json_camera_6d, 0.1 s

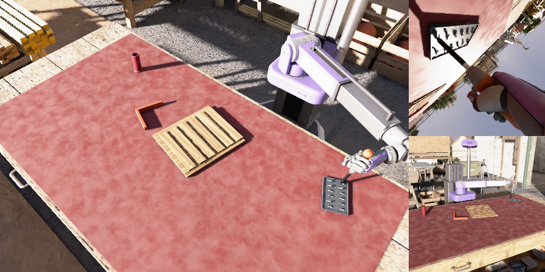R 504 72 1145, -88 -38 28, -47 78 -41, 0, tips 36 65 102, 19 31 74, 6 29 74, -8 25 70, -20 27 71. Base. Camera 1092, 0 -63 -77
{"arm": {"position": [0.504, 0.072, 1.145], "rotation": [0.059, 0.493, 0.868, -0.468, 0.782, -0.411], "gripper": 0.000, "thumb": [0.036, 0.065, 0.102], "index": [0.019, 0.031, 0.074], "middle": [0.006, 0.029, 0.074], "ring": [-0.008, 0.025, 0.070], "little": [-0.020, 0.027, 0.071]}, "base": [0.000, 0.000, 0.000]}

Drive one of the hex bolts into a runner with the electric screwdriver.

{"arm": {"position": [0.508, 0.074, 1.143], "rotation": [0.046, 0.492, 0.869, -0.380, 0.813, -0.441], "gripper": 0.000, "thumb": [0.034, 0.070, 0.099], "index": [0.020, 0.031, 0.053], "middle": [0.006, 0.030, 0.072], "ring": [-0.008, 0.028, 0.053], "little": [-0.017, 0.027, 0.051]}, "base": [0.000, 0.000, 0.000]}
